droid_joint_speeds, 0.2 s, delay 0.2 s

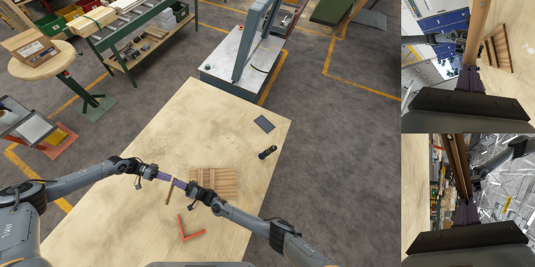R joints 8 15 -76 68 17 47 88, 301 136 166, 37 89 27, -46 -7 89, 5. L joints 50 54 -103 83 -24 59 81, 320 171 179, -26 -94 -22, 46 8 -88, 6. Torso joints 577. Base. Head 0 64. Camera 222 0 929, 44 0 -90, 0 -100 0

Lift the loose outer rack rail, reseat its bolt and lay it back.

[0.00, 0.00, 0.00, 0.00, 0.00, 0.00, 0.00, 1.00, -0.01, -0.01, 0.01, 0.00, 0.01, -0.02, 0.00, 1.00, 0.000, 0.000, 0.000, 0.00, 0.00, 0.00]
